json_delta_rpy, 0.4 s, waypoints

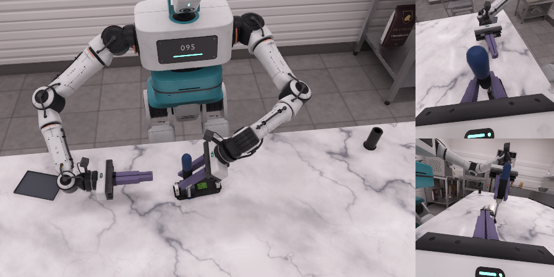R 456 -178 838, 1 100 -7, 100 -1 0, 2. L 515 -70 881, -8 -71 -70, -100 9 3, 30. Base. Camera 1164 -101 1821, -65 11 -76, 16 99 0

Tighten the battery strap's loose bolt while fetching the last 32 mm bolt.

{"right": {"position": {"x": -0.4, "y": -0.1, "z": 0.2}, "grip": 0.00}, "left": {"position": {"x": -3.0, "y": 1.0, "z": 0.4}, "grip": 0.00}, "base": {"forward": -0.1, "left": 0.0, "turn_left": 0.0}}
